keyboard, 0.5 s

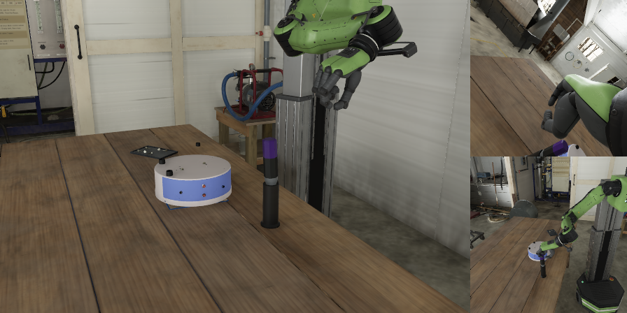R 193 201 926, -28 96 -7, -72 -25 -64, 3, tips 18 34 106, 18 61 108, 6 43 74, -10 40 66. Base. Camera 508, 0 31 95, 100 1 0

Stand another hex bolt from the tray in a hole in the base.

> a24 f2 e3 j2 B -142 15 -12.6
